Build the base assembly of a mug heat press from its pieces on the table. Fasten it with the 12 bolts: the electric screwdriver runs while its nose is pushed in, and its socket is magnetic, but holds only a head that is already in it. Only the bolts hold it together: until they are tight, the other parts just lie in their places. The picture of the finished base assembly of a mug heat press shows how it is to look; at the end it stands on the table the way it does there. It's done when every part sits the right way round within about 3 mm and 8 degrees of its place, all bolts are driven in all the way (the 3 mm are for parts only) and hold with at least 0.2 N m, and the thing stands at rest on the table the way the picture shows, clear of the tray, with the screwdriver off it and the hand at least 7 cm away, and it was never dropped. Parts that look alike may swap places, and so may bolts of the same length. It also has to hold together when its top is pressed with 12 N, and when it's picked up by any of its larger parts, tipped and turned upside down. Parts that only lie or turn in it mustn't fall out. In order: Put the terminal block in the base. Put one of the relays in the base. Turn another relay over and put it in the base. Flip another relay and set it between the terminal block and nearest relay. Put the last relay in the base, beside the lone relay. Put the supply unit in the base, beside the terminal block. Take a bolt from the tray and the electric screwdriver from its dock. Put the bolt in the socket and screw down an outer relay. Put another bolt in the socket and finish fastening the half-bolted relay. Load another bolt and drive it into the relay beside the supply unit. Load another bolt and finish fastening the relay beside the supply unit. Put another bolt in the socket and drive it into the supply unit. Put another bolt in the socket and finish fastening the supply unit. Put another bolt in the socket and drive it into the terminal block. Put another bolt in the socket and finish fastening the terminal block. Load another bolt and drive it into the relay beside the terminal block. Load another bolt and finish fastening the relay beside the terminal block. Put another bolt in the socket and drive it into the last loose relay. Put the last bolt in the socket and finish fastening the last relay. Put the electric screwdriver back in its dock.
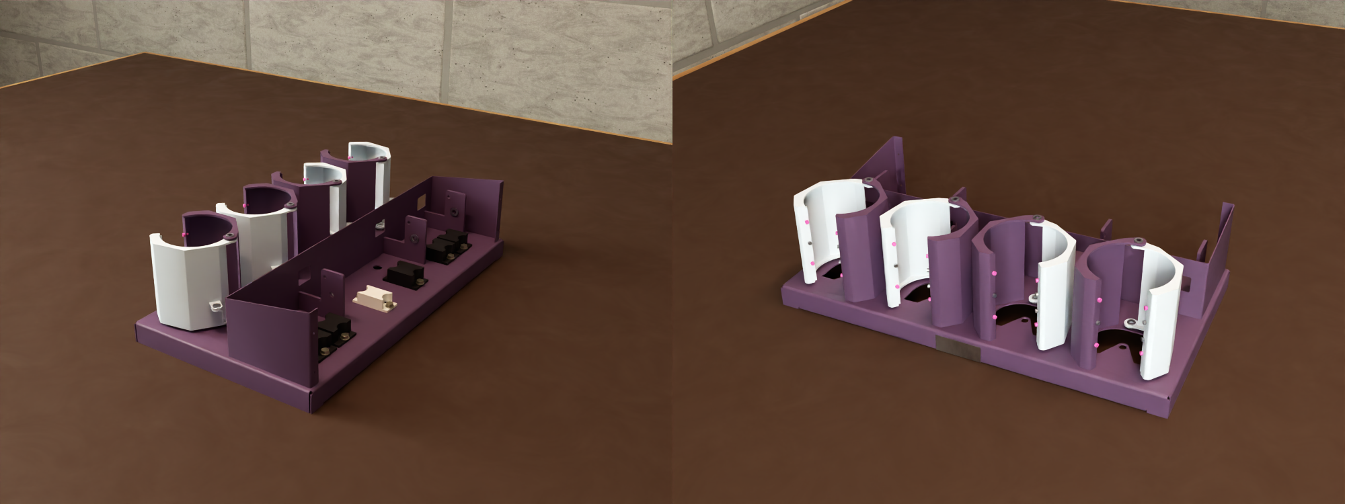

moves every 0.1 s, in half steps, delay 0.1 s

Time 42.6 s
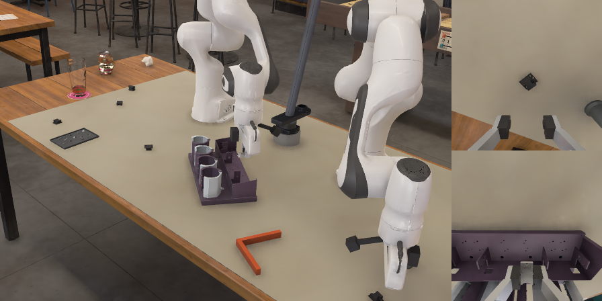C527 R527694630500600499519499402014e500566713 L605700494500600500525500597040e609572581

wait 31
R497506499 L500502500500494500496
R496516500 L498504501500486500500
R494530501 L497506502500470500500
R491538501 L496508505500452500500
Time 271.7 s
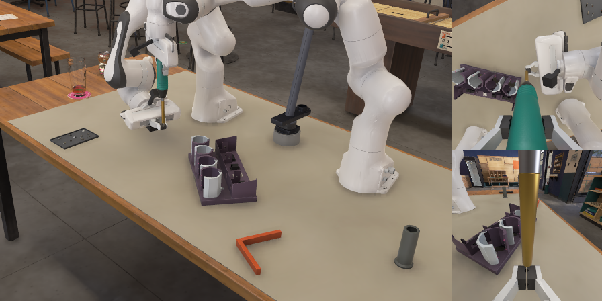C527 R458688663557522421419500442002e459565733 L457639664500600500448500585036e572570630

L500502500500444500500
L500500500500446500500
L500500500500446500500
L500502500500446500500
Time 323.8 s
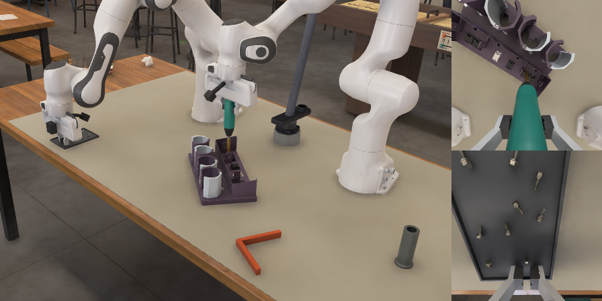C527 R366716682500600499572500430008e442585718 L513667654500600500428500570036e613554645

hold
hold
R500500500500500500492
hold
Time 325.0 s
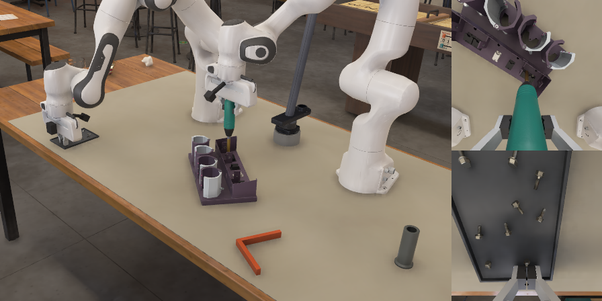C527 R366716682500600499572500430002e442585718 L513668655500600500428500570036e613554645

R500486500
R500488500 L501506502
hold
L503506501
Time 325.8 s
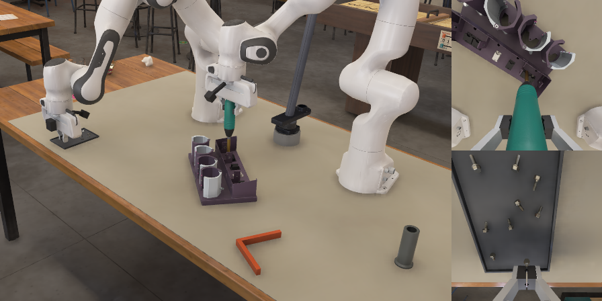C527 R366713682500600499572500430002e443583719 L513668655500600500428500570036e613554645

hold
hold
L503506501
hold
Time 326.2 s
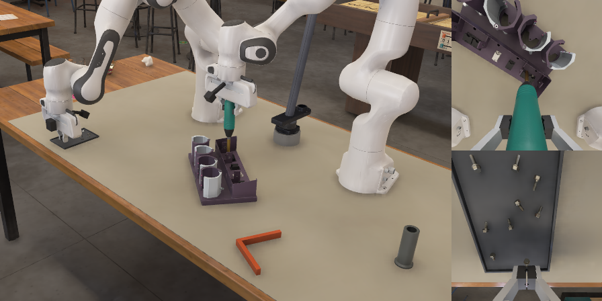C527 R366713682500600499572500430002e443583719 L513668654500600500428500570036e613554644

hold
hold
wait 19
R500498500 L501504502
R501486502499504498500 L501496502
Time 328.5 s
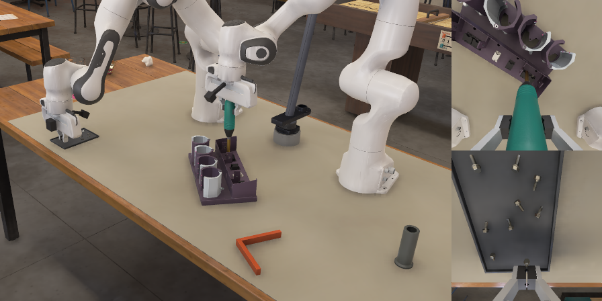C527 R366713682500600499572500430002e443583719 L513668654500600500428500570036e613554645

R509474499495508496500 L501486502500500500500
R533460496490518492500 L501476502500498500500e520502521
R563456492483528484500 L499462503
R580452488476540477500 L498442501500494500500
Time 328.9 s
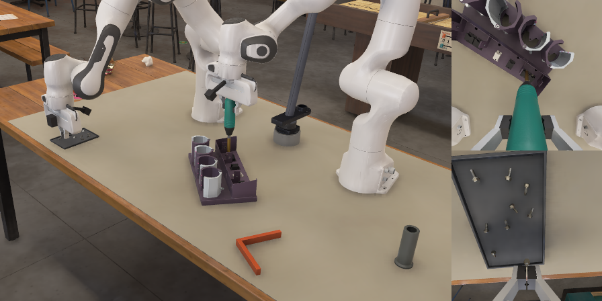C527 R371707682503600494564493424002e447576723 L513665655500600500428500569036e617554648

R588456490474548469500 L494426499500492500500
R591462488474554462500 L476412503500490500500
R591472488474554455500 L459408506500486500500
R589478487477552451500 L443412507500482500500
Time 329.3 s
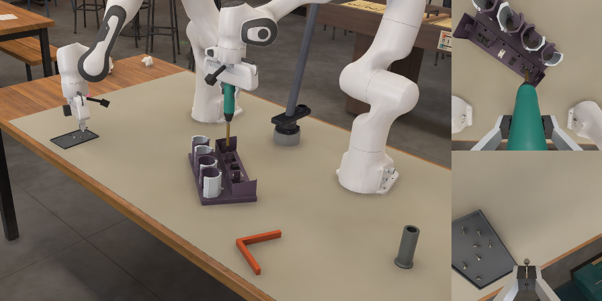C527 R387699680517595474535470411002e453569730 L511652655500600500424500565036e622555652

R585478485479552447500 L430424508500482500500
R584480488481548443500 L417446511500482500500
R584484491482546441500 L408466515501482502500
R585484492485542438500 L402482516503482501500
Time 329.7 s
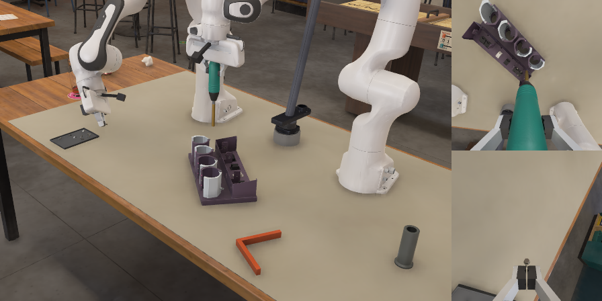C527 R406695677535580451485453413002e457565736 L497636657500600499416501555036e613554645

R588482490488538435500 L399488515503484501500
R591480491488534432500 L397492516501486502500
R592480490490530431500 L398492521501488502500
R595480490491524433500 L402494521501490502500
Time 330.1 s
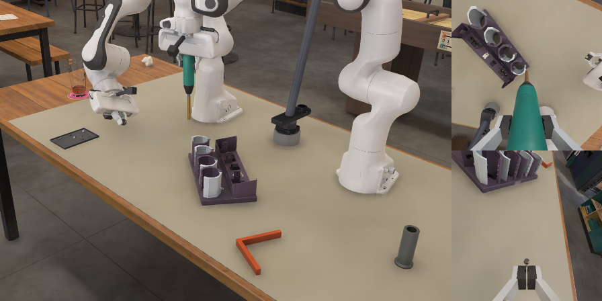C527 R425691675548555432441463428002e458563739 L476633660501600500410501543036e589560624

R597480489493518436500 L416498517501494502500
R597482485494514445500 L445506510
R591486479495508458500 L473512505499498503500
R576496467498504478500 L491506505
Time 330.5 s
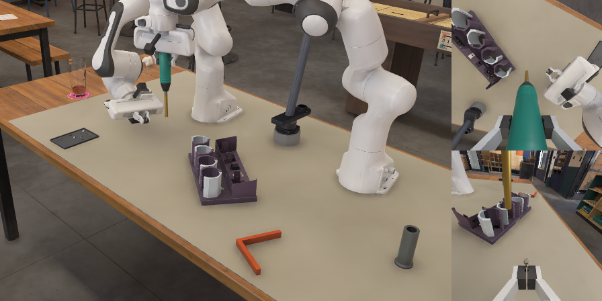C527 R445687672556528422420492440002e458563739 L459633663501600500408501538036e571572621

R557506460499500491500
R539508464 L501496502
R522508475
R509504488
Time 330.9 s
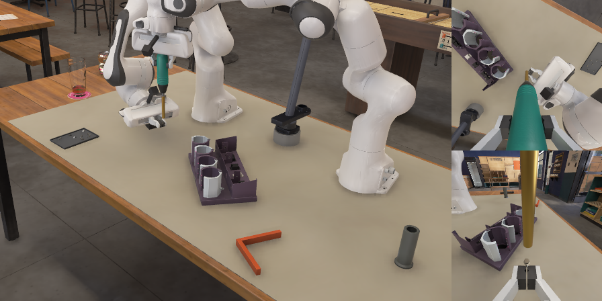C527 R457687665557521421419500442002e458564735 L458634663500600500407500538036e570573621

hold
hold
R500500500
hold
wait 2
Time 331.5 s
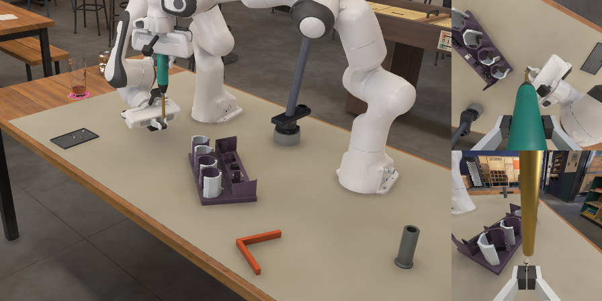C527 R459688663557522421419500441002e458565734 L458634663500600500407500538036e570573621

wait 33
L502504499
L504514500
L504516500
L502512499
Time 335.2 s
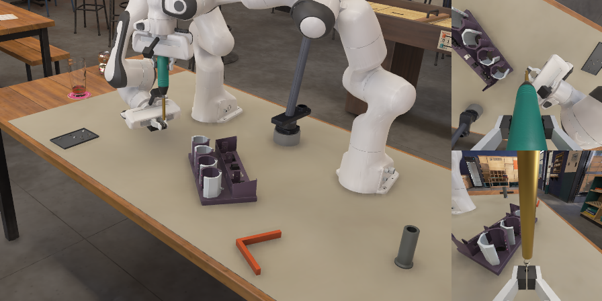C527 R459688663557522421419500441002e458565734 L458637663500600500407500538036e570572621

R500498500 L501506497
L500506500
hold
L500502500
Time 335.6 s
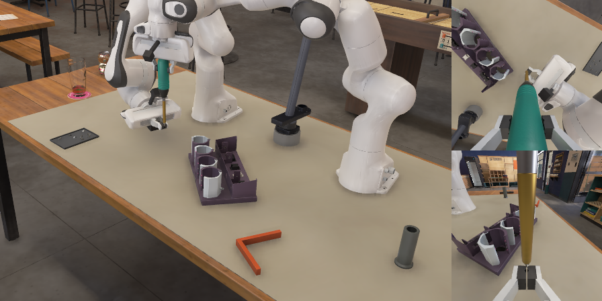C527 R459688663557522421419500441002e458564734 L458639663500600500407500538036e570573621

L500502500
hold
hold
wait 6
L500500500500504500500
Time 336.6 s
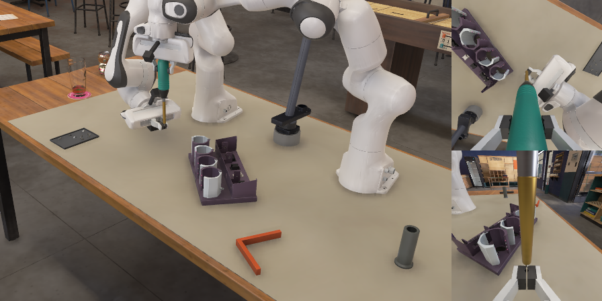C527 R459688663557522421419500441002e458565734 L458639663500600500407500538036e570573621

L500500500500522500500
L500500500502542499500
L500500500502554499500e495508484
L498500501500556500500
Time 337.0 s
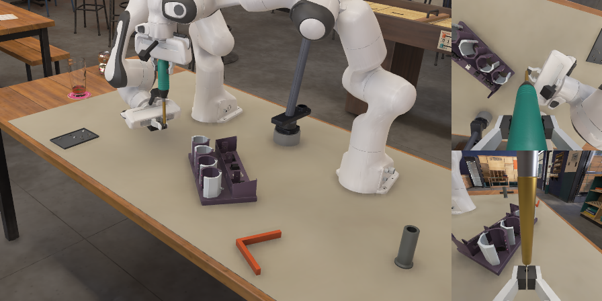C527 R459688663557522421419500441002e458565734 L458639663500600500417500557036e570573620

L498500501500556500500
L498500501502554499500
L499498498503554501500
L499498503501554502500
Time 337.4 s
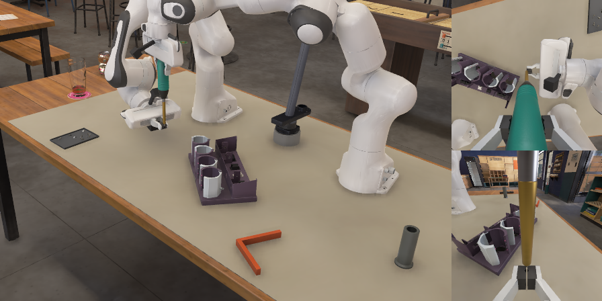C527 R459688663557522421419500442001e458564734 L458639663500600500453500588036e569575617

L498498501500554500500e495510484
L498498501502556499500
L499498498503556501500
L500498500501552502500
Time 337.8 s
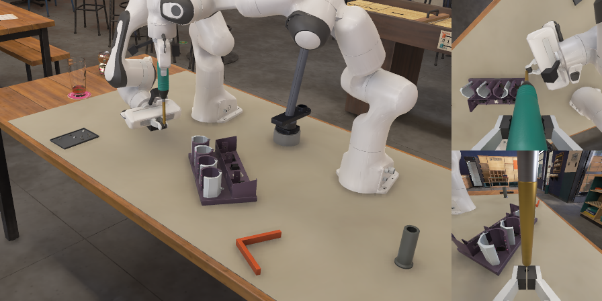C527 R459688663557522421419500442001e458564734 L458639663501600500487500599036e567577615

L499498503501534502500
hold
L501498502
L501498502
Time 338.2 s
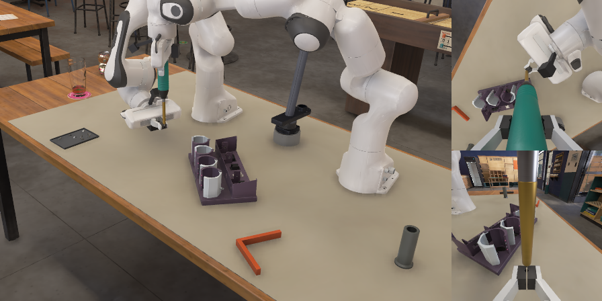C527 R459688663557522421419500442002e458565734 L458639664500600500508500600036e567577614

hold
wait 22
R500502500500500500514
R500502500500500500507
hold
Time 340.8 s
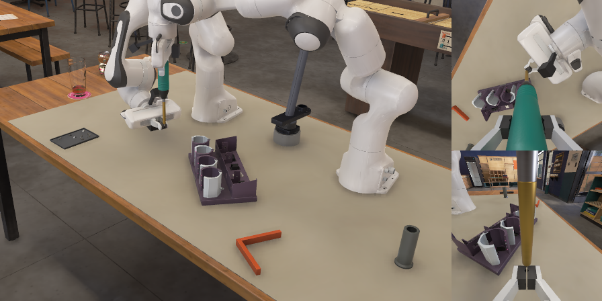C527 R459688664557522421419500441002e458565734 L458639664500600500508500600036e567577614

hold
R498498501
R492498510503500501500
R480496522507502500504
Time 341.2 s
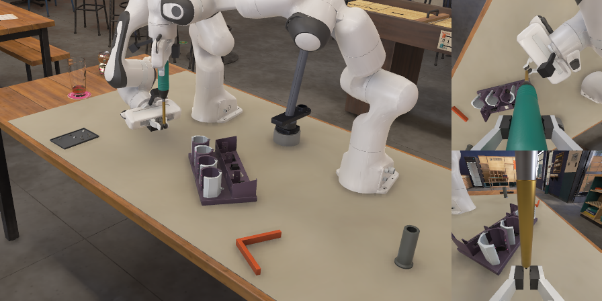C527 R458688664557522421419500441007e458564735 L458639664500600501508499600036e567577614

R464494541517504501500 L500498500
R449494558528504499500 L502498499
R429502560539508499500 L511494498500498500500
R415516557549512500500 L524490497500492500500
